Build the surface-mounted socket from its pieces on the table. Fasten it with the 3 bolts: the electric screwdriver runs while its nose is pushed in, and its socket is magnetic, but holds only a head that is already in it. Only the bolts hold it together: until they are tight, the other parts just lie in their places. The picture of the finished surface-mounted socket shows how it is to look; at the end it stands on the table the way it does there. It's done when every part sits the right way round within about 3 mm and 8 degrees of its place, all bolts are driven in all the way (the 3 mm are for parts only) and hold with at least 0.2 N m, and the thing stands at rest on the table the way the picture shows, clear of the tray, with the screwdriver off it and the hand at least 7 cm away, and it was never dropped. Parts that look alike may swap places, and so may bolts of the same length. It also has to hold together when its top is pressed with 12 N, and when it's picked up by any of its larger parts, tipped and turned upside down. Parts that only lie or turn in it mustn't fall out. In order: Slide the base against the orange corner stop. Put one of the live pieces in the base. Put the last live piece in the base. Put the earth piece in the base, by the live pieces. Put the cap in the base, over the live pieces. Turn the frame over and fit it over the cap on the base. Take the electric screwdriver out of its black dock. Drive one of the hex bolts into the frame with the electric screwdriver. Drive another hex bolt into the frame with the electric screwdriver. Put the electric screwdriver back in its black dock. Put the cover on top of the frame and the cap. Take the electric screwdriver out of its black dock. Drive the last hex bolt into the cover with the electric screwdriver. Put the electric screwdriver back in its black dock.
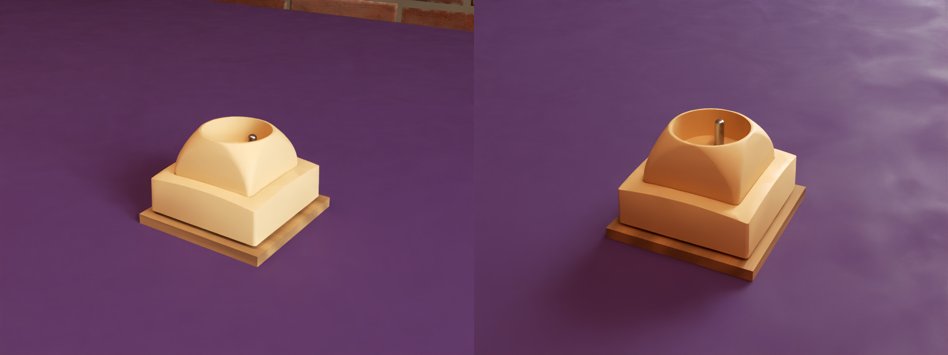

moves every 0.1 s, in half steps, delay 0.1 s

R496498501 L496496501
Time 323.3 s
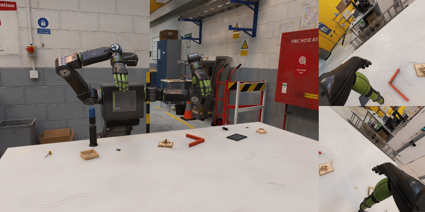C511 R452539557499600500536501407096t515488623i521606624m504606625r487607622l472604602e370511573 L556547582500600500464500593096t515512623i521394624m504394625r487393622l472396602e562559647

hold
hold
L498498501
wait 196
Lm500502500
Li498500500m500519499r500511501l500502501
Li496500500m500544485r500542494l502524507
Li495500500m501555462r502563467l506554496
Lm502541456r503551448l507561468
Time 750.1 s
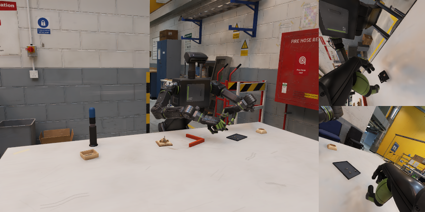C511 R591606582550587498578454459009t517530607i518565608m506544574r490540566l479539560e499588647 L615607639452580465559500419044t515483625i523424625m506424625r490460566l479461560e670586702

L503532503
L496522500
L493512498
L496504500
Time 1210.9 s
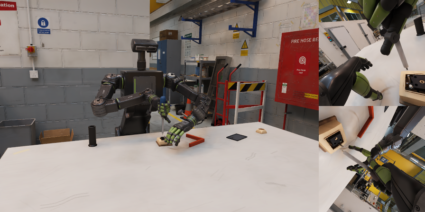C511 R503572552488524404598516492000t568595579i521533578m506527567r489524562l472539574e415568579 L518607542459588478555543572085t515503625i521403625m504403625r488402622l472403606e573569640

hold
hold
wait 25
R499498503
R501504502
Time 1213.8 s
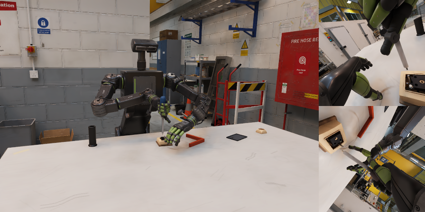C511 R503572552488523404598516492000t568595579i521533578m506527567r489524562l472539574e415568579 L518607542459588478555543572085t515503625i521403625m504403625r488402622l472403606e573569640

R501510502
R501516502
R499520503
R499520503
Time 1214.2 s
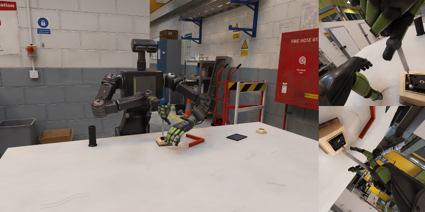C511 R503576552488524404598516492000t568595579i521533578m506527567r489524562l472539574e415571580 L518607542459588478555543572085t515503625i521403625m504403625r488402622l472403606e573569640

R498516501
R498510501
hold
R498498501
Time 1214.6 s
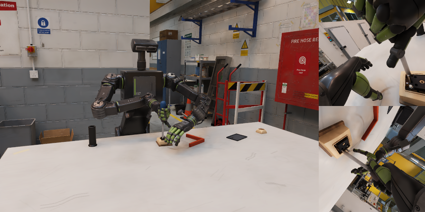C511 R503579552488524404598516492000t568595579i521533578m506527567r489524562l472539574e414572581 L518607542459588478555543572085t515503625i521403625m504403625r488402622l472403606e573569640

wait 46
R499498503
R497500503
R497500503502500499500
R498500501
hold
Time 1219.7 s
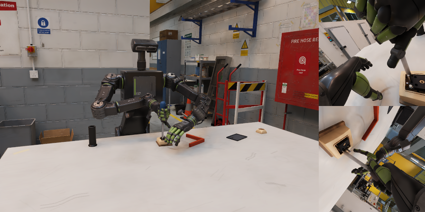C511 R503580552488524404598515492000t568595579i521533578m506527567r489524562l472539574e413572581 L517606542459588478555543572085t515503625i521403625m504403625r488402622l472403606e573569640

R500496500
R501496502
hold
R498498505
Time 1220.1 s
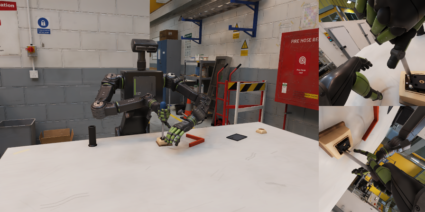C511 R503580552488524404598516492000t568595579i521533578m506527567r489524562l472539574e414572581 L518607542459588478555543572085t515503625i521403625m504403625r488402622l472403606e573569640

R497498503
R496498501
R496500501
R498498501
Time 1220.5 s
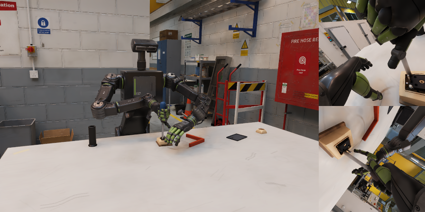C511 R503580552488524404598515492000t568595579i521533578m506527567r489524562l472539574e413573581 L518607542459588478555543572085t515503625i521403625m504403625r488402622l472403606e573569640

R500498500
R500498500
hold
R499498503
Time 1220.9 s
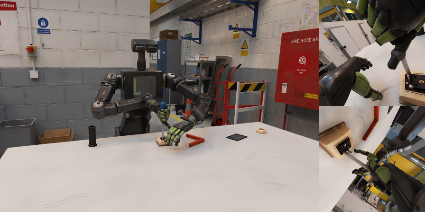C511 R503581552488524404598515492000t568595579i521533578m506527567r489524562l472539574e413573581 L517607542459588478555543572085t515503625i521403625m504403625r488402622l472403606e573569640

hold
R499500503
hold
hold
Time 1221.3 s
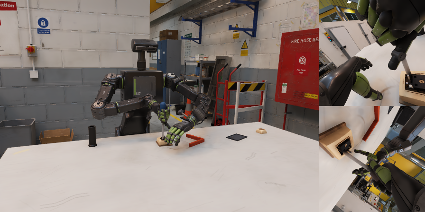C511 R503581552488524404598515492000t568595579i521533578m506527567r489524562l472539574e413573581 L518607542459588478555543572085t515503625i521403625m504403625r488402622l472403606e573569640

hold
hold
Re508578544
hold
hold
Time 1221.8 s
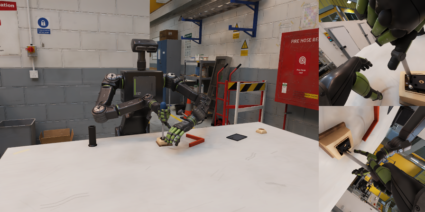C511 R503581552488525404599515492000t568595579i521533578m506527567r489524562l472539574e414583587 L517607542459588478555543572085t515503625i521403625m504403625r488402622l472403606e573569640

hold
hold
hold
L499498503
R498498501
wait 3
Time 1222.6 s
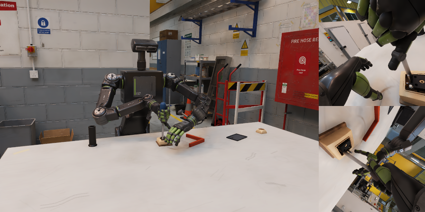C511 R503581552488524404598515492000t568595579i521533578m506527567r489524562l472539574e414583587 L518607542459588478555543572085t515503625i521403625m504403625r488402622l472403606e573569640

R499500503
R499506503
R499512503
R498516501
R498518501
R498520501i500499495
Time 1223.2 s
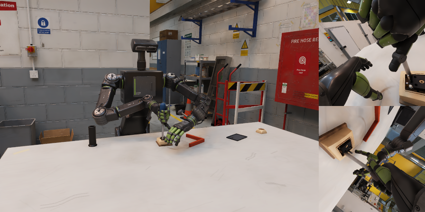C511 R503582552489524404599515492000t568595579i521533578m505527566r489524562l472539574e414584587 L518606542459588478555543572085t515503625i521403625m504403625r488402622l472403606e573569640

R499524503m500502494r500502494
R499526503
R499528503i500499494
hold
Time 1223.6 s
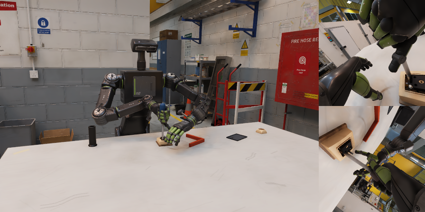C511 R503582552489525404599514492000t568595579i521533578m505527566r489524561l472539574e414584588 L517606542459588478555543572085t515503625i521403625m504403625r488402622l472403606e573570640

R499528503
hold
hold
R500528504
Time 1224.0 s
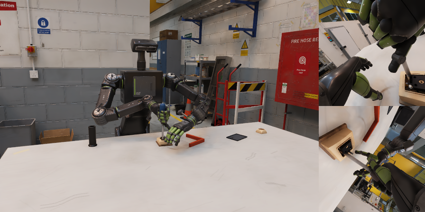C511 R503583551489526404599514492000t568595579i521533577m505527566r489524561l472539573e414584588 L517606542459588478555543572085t515503625i521403625m504403625r488402622l472403606e573570640

hold
hold
hold
R500528504
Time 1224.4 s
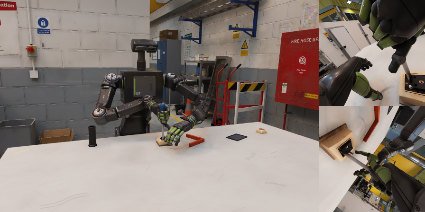C511 R503583551489526404599514492000t568595579i521532577m505527566r489524561l472539573e414584588 L517606542459588478555543572085t515503625i521403625m504403625r488402622l472403606e573570640

hold
hold
R500528504
hold
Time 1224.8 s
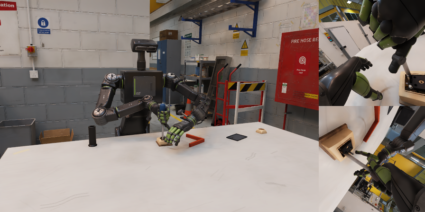C511 R503583551489526404599514492000t568595579i521532577m505527566r489524561l472539573e414584588 L517606542459588478555543572085t515503625i521403625m504403625r488402622l472403606e573570640

R500528504
hold
hold
R498528505
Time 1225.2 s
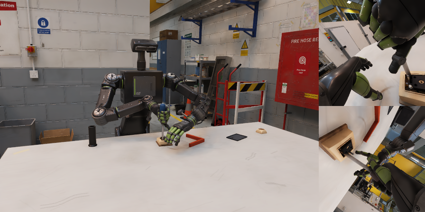C511 R503583551489526404599514492000t568595579i521532577m505527566r489524561l472539573e414584588 L517606542459588478555543572085t515503625i521403625m504403625r488402622l472403606e573570640

hold
R500528504
hold
R500528504
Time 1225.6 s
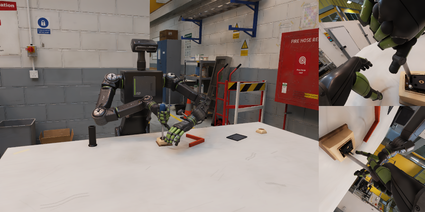C511 R503583552489526404599514492000t568595579i521532577m505527566r489524561l472539573e414584588 L517606542459588478555543572085t515503625i521403625m504403625r488402622l472403606e573570640

hold
hold
hold
hold
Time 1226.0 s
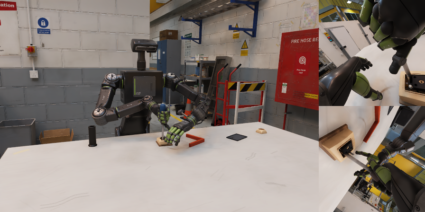C511 R503583552489526404599514493000t568595579i521532578m505527566r489524561l472539573e413584588 L517606542459588478555543572085t515503625i521403625m504403625r488402622l472403606e573570640

hold
hold
hold
hold
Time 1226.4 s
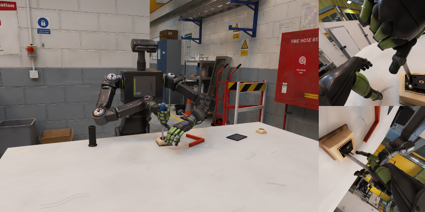C511 R503583552489526404599514492000t568595579i521532578m505527566r489524561l472539573e414584588 L517606542459588478555543572085t515503625i521403625m504403625r488402622l472403606e573570640

hold
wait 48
R497528503
R491526499501500497500
R485526495505500492500
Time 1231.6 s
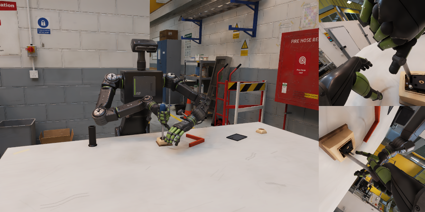C511 R503584551489526404599513493000t568595579i521532578m505527566r489524561l472539573e413584588 L517606542459588478555543572085t515503625i521403625m504403625r488402622l472403606e573570640

R479526491510500486500
R476528488514500480500
R476526488515500477500
R476526488516500479500
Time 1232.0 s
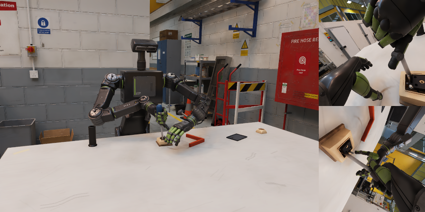C511 R499586549494538408600500493000t568595579i521532577m505527566r489524561l472539574e405585590 L518606542459588478555543572085t515503625i521403625m504403625r488402622l472403606e573570640

R477526489514500480500
R480524492512500481500
R489518498507500489500
R496512501501500497500
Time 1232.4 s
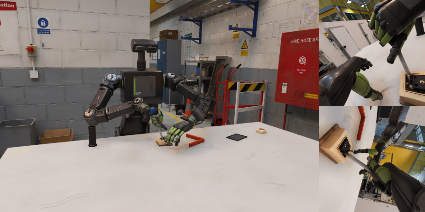C511 R495589546500549413599485492000t568595579i521533577m505527566r489524561l472539574e398587593 L517607542459588478555543572085t515503625i521403625m504403625r488402622l472403606e573569640

hold
hold
Re510528520
R500506506
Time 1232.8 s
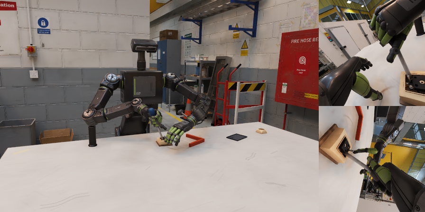C511 R495589545501549413598484492000t568595579i521533577m505527566r489524561l472539574e398588594 L517606542459588478555543572085t515503625i521403625m504403625r488402622l472403606e573569640

R500502504
R499496503
R496488501
R493478498
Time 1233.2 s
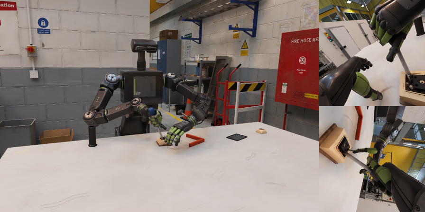C511 R494588545501549413598484492000t568595579i521533577m505527566r489524561l472539574e399589594 L517607542459588478555543572085t515503625i521403625m504403625r488402622l472403606e573569640

R490466497
R490462497
R493468498
R496478500
